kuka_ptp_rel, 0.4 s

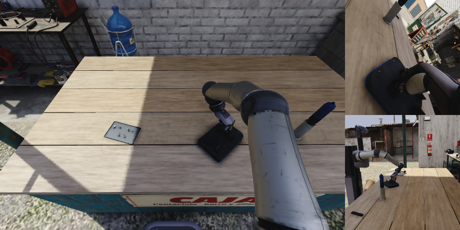R joints 106 10 20 57 134 91 -27, 520 -236 40, -7 -2 -100, -71 -71 6, 0, tips 12 33 104, 20 44 106, 4 43 105, -8 36 47. Torso joints 697. Base. Head 0 50. Camera 129 -1 605, 64 0 -77, 0 -100 0

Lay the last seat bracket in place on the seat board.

PTP_REL {A1 -0.94, A2 -1.15, A3 -0.46, A4 -1.81, A5 -0.81, A6 0.87, A7 -0.14}
